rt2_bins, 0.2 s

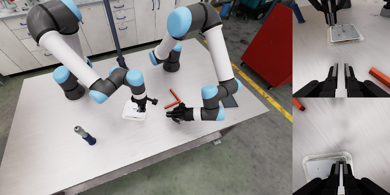R 457 30 110, 6 8 -99, 82 -58 1, 5. L 532 180 75, -51 -74 -43, -80 59 -6, 12. Camera 871 -69 829, -56 16 -81, 33 94 -4

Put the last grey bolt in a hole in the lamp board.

0 111 100 118 128 128 128 255 126 150 128 123 105 118 219
